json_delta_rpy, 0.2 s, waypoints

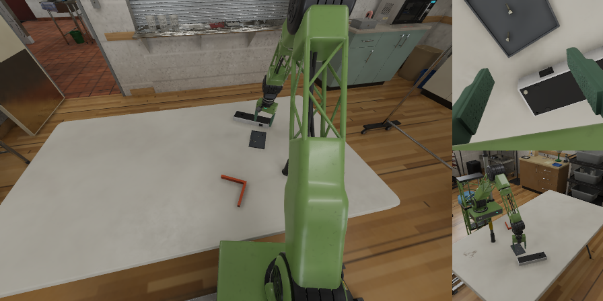R 861 -1 85, 0 4 -100, 47 88 3, 88. Base. Head 2 48. Camera 19 198 747, 67 2 -74, 3 -100 0

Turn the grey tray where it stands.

{"arm": {"position": {"x": -8.6, "y": 10.5, "z": 4.8}, "rotation": {"roll": -1.0, "pitch": -0.4, "yaw": 11.4}, "grip": 0.95}, "base": {"forward": 0.0, "left": 0.1, "turn_left": 0.0}}
